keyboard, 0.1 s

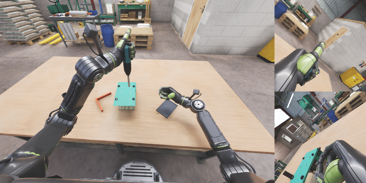R 129 446 398, -99 13 -1, -1 0 100, 0, tips 18 39 106, 20 51 108, 7 44 67, -10 42 59, -22 41 53. L 15 169 404, 96 6 27, 27 0 -96, 0, tips 65 -96 79, 22 -35 69, 5 -33 71, -11 -32 71, -29 -47 78. Base. Head 2 47. Camera 1370, 0 73 68, 100 0 0

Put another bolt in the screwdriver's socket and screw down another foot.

R> a3 r3 s1 q1 j4 L> d17 r10 e1
